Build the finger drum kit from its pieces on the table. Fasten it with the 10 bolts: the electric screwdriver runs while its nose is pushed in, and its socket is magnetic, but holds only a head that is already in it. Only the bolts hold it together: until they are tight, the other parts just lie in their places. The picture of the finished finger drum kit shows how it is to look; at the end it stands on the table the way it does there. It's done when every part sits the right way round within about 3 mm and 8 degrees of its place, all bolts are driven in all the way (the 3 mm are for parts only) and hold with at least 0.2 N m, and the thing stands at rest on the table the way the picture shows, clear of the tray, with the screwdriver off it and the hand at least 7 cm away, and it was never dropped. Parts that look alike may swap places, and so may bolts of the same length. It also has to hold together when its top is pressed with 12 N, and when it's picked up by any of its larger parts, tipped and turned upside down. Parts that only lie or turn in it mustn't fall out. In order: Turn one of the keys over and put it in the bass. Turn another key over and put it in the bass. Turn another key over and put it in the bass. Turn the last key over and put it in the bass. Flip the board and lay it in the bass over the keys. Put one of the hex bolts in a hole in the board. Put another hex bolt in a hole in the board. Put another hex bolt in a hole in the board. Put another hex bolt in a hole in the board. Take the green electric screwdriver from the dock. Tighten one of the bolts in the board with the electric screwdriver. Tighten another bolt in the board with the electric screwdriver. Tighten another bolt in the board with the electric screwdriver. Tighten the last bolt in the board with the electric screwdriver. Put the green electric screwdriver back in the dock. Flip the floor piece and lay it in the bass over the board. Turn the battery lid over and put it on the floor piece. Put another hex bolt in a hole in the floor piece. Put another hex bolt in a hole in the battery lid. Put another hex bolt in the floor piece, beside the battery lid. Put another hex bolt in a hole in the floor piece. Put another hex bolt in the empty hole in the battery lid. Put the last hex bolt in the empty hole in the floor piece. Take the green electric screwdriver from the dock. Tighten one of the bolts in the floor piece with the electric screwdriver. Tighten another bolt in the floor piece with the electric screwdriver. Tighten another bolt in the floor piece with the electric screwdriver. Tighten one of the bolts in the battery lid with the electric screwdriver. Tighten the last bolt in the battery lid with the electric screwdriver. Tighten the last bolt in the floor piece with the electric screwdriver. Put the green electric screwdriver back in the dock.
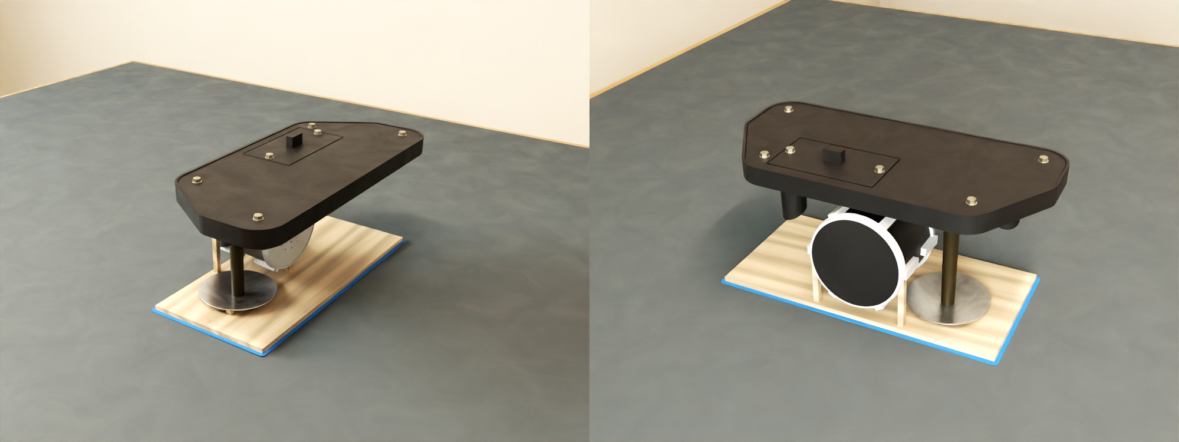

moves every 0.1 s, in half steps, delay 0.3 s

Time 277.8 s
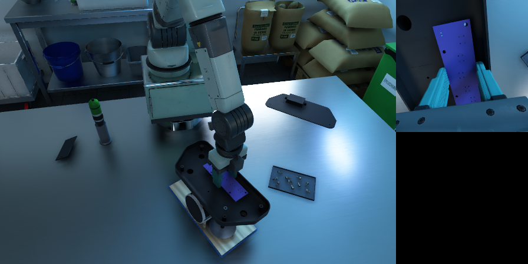C544 R524663365501600503581498558046e496537401

R498500501
R498496501
R497494500
hold
R498500501
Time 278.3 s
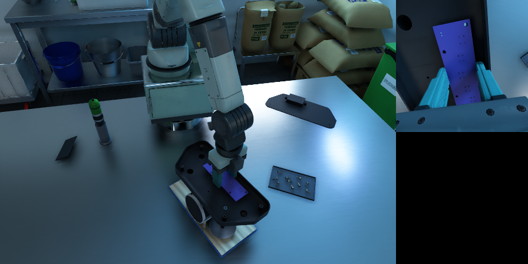C544 R524663365501600503581498559046e496537401

R498502501
R498504501500500500500
hold
R500504503
hold
hold
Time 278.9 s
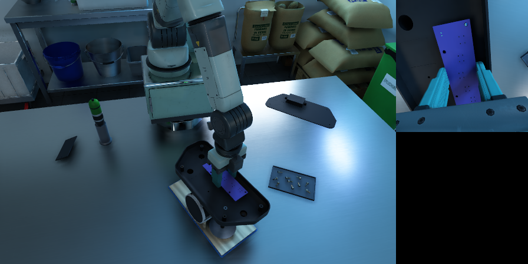C544 R523662365501600502581498559046e496536401

R500504500500502500500
hold
R500502494
R498502491
R498502494
R495502494
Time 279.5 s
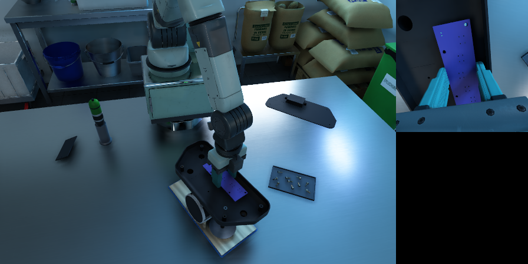C544 R523663365501600502581498558046e496536401

R496502495498500501500
R497502497500500500500
R499502498
R498502501501500502500
R500500503501502502500
R500498503
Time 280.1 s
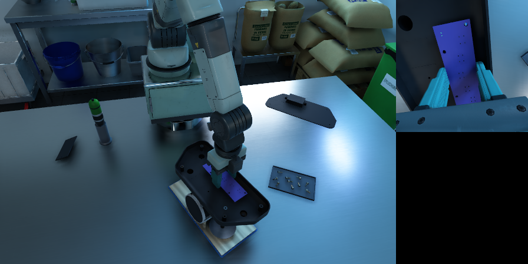C544 R523663365502600503582497558046e495537400

R501496502
hold
R501500502
R500502500
R500504500
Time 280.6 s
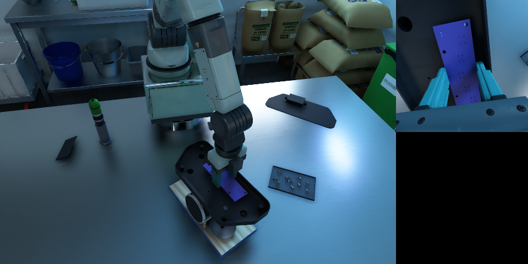C544 R523662365501600504582497557046e495537401

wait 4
R498502501
R497504503
hold
R495502504
R495502507
R495504510500500500500
R496502508
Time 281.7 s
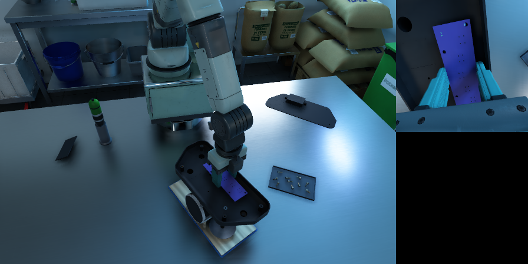C544 R524662365501600504582497557046e495537400

R497500505
R500498503
R500500500
hold
R500502500
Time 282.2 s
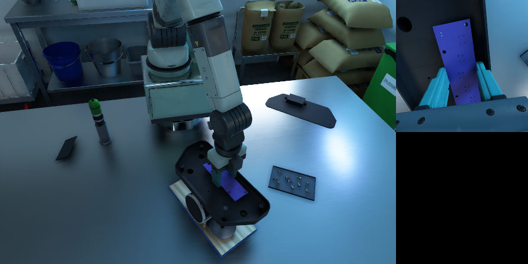C544 R523662365502600503582497557046e495536401

R500504500
R500504500
R500504500
hold
hold
hold
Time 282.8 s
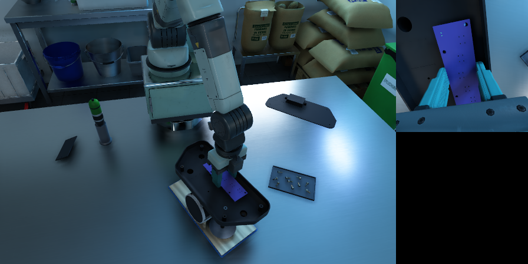C544 R524662365501600504582496557046e495537400

R502502499
R501502502
hold
R500502500
R500504500
R500504500500498500500
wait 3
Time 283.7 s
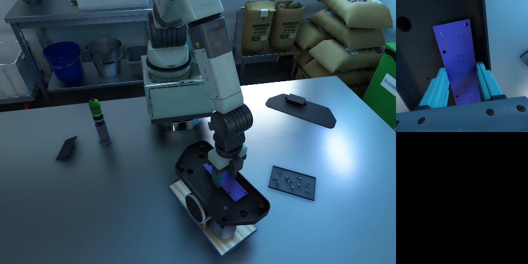C544 R524663365502600504582497557046e495537400

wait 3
R501502502
R503502503
R504502505
R505502503
R507504502
R506504500
hold
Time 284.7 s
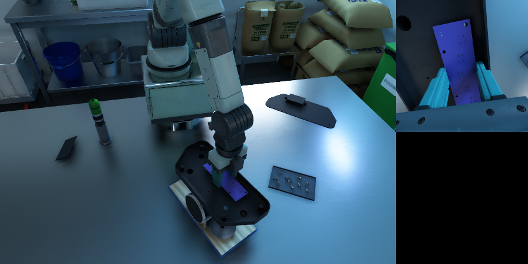C544 R524663365501600503581497558046e496537401

R504502499
R502502499502498499500
hold
R499502498
R497502500500498500500
hold
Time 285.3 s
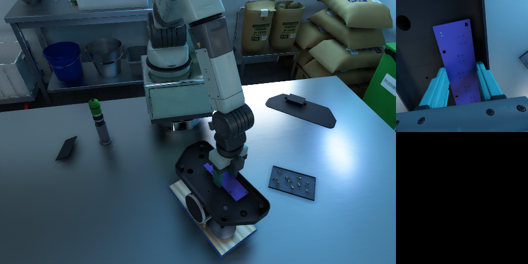C544 R524663365501600504581497558046e496537400

R498502501
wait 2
R499502498
R497504497
hold
R497502500
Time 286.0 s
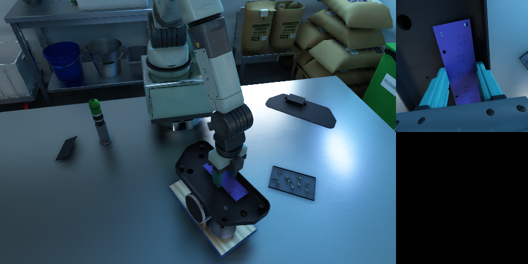C544 R524663365502600503581497559046e495537400

R496502501
hold
R499502498500502500500
R498504501500504500500
R497502503500500500500
R497502500500494500500
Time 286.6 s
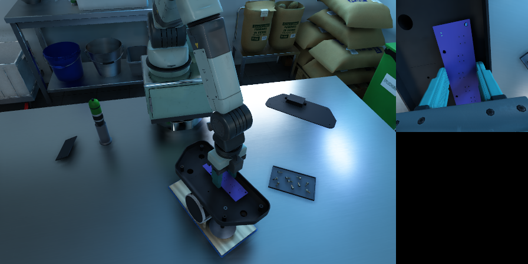C544 R524663365502600504581496559046e495537400

R498502501501494502500
R497504503
hold
R496502501
hold
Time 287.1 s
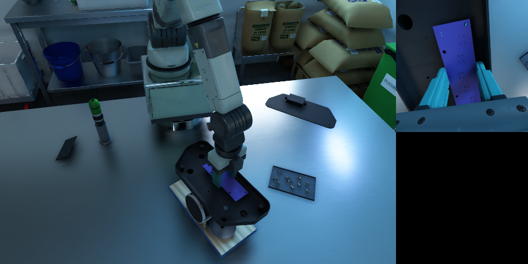C544 R524663365502600504580497560046e495537400

R497504503
R498502501500500500500
R500498503500504500500
R501496502501508502500
R502498499501508502500
hold
R502502499
R500504500
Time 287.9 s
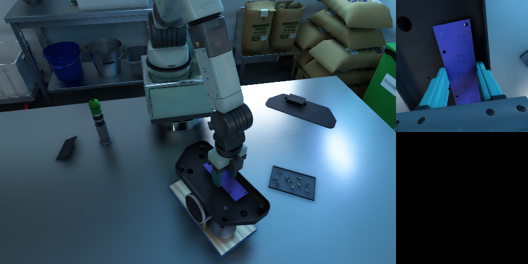C544 R524662365501600503582497557046e495537401

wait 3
R500504500500504500500
R500502500500506500500
R502502499500506500500
hold
R499504498
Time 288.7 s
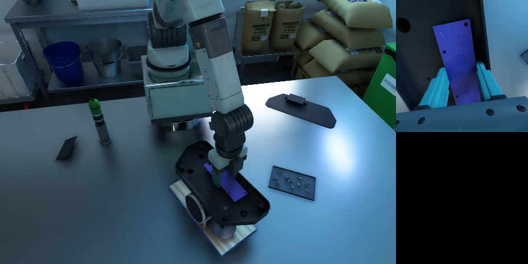C544 R524663365501600504583497555046e496537401

R500502497
hold
R499502498
hold
R497502497
R497502500
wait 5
Re536496514
hold
R499504498500502500500
R497504500500500500500
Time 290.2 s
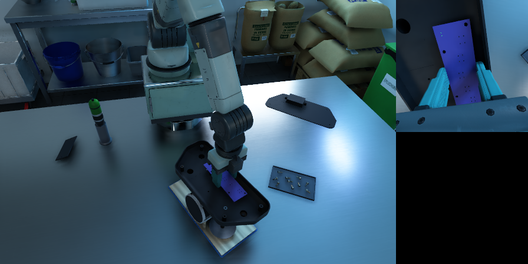C544 R524663365501600504584497554046e496537401

hold
hold
hold
R499504498
hold
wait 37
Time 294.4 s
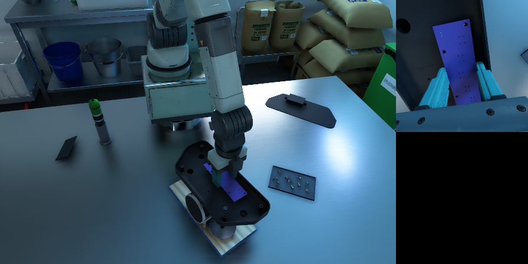C544 R524663365501600504584496554046e500536402

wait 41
R499502498
R497502497
R497502497499498498500
R497502497497496500500
hold
R499500498497496500500
hold
R497500497497496500500
hold
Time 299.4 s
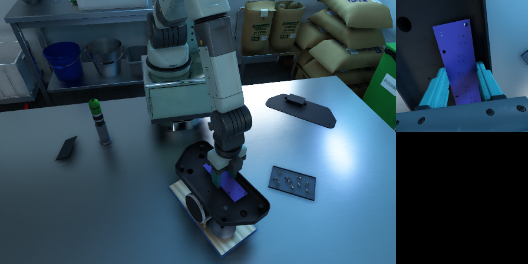C544 R523663365502600503583497556046e500536402

hold
hold
hold
hold
hold
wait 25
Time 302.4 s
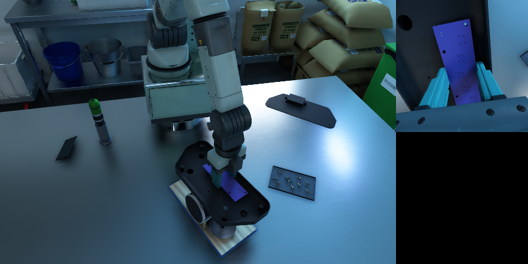C544 R523663365502600503581497558046e499536402

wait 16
R499500498
R500500500
hold
R500502500
R500504500
hold
R500500500
hold
hold
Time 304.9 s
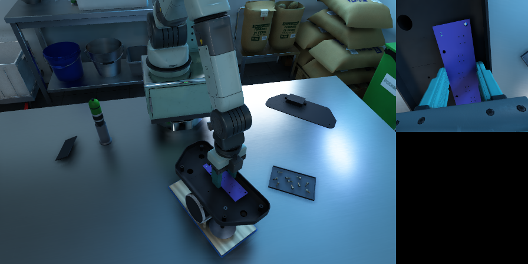C544 R523663365502600502581497558046e500536403

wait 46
R500502500
R501502502
R501504502
hold
R500506500
hold
hold
hold
hold
hold
hold
hold
hold
hold
hold
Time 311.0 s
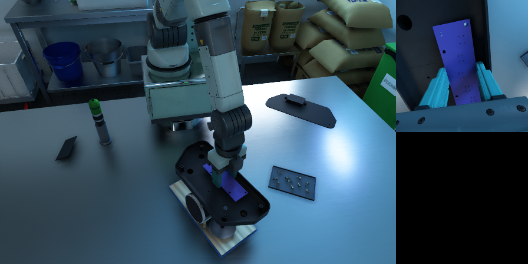C544 R524663365502600502581497558046e500536402

hold
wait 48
R500504500500500500514
R500504500500500500506
hold
hold
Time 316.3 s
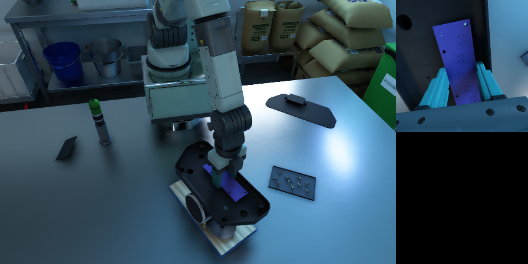C544 R524663365502600502581497558046e500536402

hold
hold
hold
R500488500
R500468500500500500490
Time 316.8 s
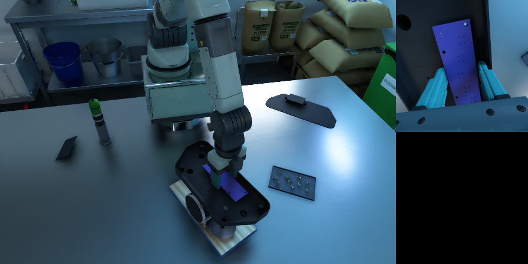C544 R524663365502600502581497558052e500536402

R518456509504488505500
R544456521509468513479
R567466530514454520500
R577478532517450523492
R581488534516446525500
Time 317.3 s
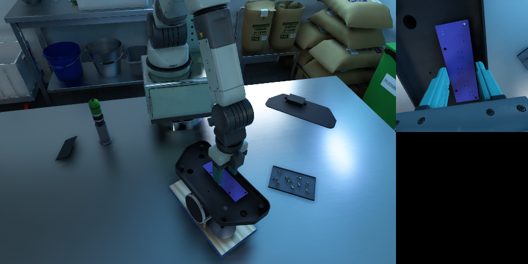C544 R525658365501600503579498561042e500533405

R580492532513446528496
R578492531512446529500
R577492526509446529500
R582496525506446529500
R583500524503446529500
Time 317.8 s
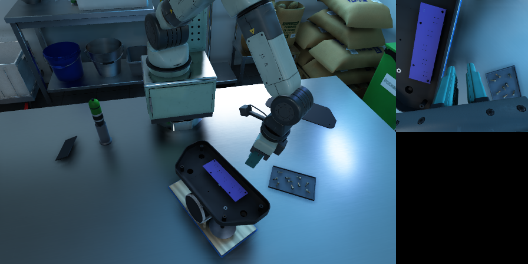C544 R545652374475596511542501591019e517539408

R581514521499446530500
R582530519495446528500
R582546519492446528500
R580558516491448526500
R575566517489452525500
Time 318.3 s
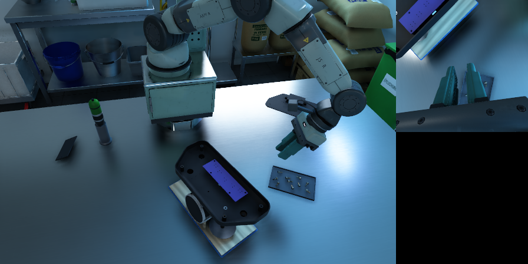C544 R565651380449586498498501600019e539554415

R572570517487454522500
R570572514487456522500
R564566511489460518500
R554556512490466513500
R538538505492476509500
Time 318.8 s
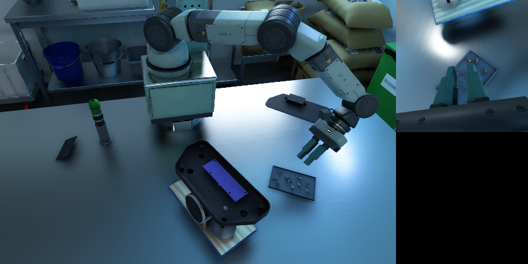C544 R588667385438568461448501585019e560582430

R523524502497486505500
R507508499498494501500
R502502499
hold
hold
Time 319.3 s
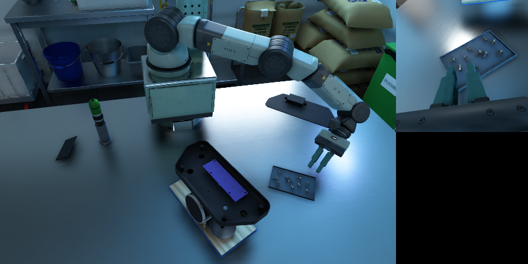C544 R600679388443558441428499569019e565606441

hold
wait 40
R499502498
R492508488500502500500
R485518476
R478526468500502500500
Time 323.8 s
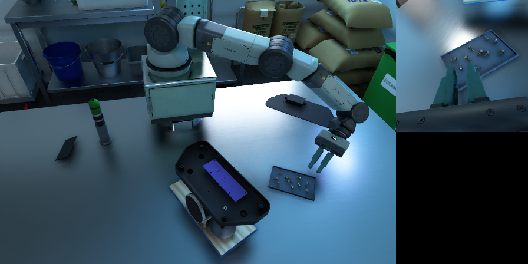C544 R601679388444557440427500568019e565606441

R477528467500502500500
R482526476
R492520488
R496516495
R499514498
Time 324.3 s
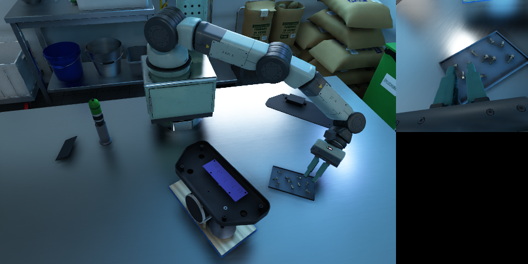C544 R596685381443557441428500570019e563609437

R500508500
hold
hold
hold
hold
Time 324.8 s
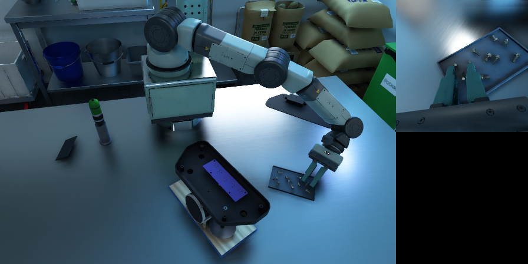C544 R595688380443557441428500570019e562613437

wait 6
R498502501
R498500501500500500481
R500498503
hold
hold
hold
hold
